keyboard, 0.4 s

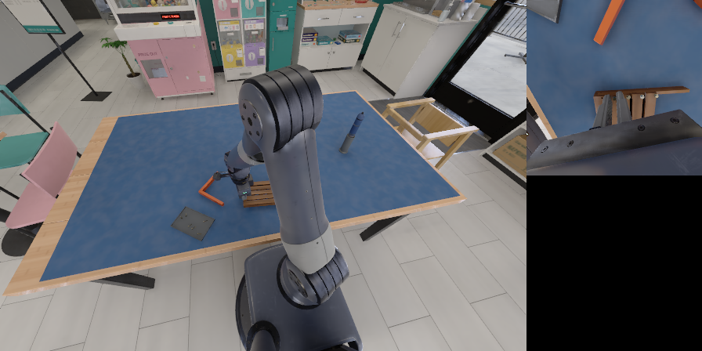R -83 647 380, 0 100 -1, -32 1 95, 11. Base. Camera 687, 0 80 60, 100 0 0

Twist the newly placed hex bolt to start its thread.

> a1 x6
